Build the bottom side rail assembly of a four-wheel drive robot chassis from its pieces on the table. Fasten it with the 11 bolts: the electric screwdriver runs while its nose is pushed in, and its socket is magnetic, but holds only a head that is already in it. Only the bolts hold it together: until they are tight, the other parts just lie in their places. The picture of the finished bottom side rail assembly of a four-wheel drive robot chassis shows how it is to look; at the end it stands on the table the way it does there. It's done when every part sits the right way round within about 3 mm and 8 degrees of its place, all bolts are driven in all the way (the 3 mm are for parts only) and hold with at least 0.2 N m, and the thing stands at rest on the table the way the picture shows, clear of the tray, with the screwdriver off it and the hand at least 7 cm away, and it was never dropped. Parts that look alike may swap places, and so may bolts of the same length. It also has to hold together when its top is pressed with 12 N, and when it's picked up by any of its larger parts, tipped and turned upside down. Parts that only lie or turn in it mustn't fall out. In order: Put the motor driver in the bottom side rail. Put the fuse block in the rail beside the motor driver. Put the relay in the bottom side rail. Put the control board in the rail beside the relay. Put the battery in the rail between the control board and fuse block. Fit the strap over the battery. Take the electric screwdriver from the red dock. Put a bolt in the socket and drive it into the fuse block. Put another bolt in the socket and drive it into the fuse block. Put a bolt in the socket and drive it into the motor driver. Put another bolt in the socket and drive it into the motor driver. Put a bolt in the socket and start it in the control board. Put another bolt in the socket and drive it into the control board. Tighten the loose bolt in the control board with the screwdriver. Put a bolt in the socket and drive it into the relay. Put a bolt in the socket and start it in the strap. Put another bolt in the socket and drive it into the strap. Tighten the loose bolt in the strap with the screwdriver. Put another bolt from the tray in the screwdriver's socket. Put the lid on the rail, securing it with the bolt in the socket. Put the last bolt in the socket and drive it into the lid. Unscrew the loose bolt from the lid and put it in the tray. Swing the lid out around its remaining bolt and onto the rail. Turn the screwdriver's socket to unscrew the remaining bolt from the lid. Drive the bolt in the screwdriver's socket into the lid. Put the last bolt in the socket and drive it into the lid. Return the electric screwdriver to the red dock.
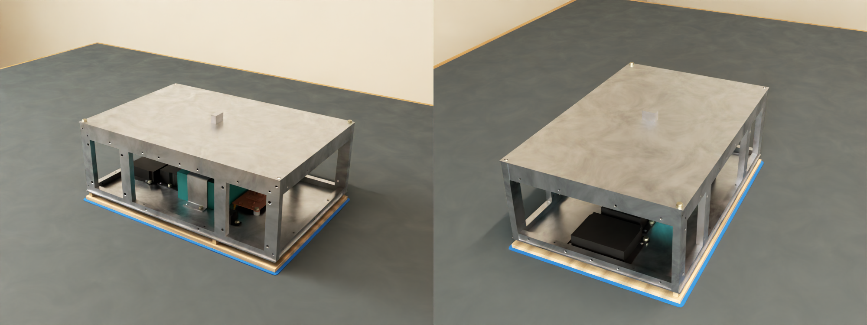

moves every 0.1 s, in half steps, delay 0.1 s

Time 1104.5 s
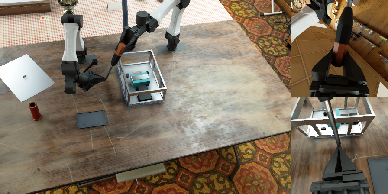C551 R471800517578558521533489406002 L490758527451490414584520450034

R497508501498498504500 L500450500486500515500
R497508501
hold
L499448502
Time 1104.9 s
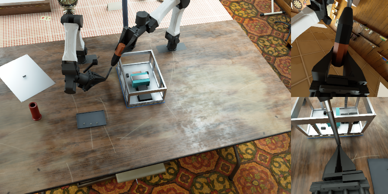C551 R471800517578559521534489406002 L490758527451490414584520450034

hold
hold
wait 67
R499506502499500502514
R499506502499500502509
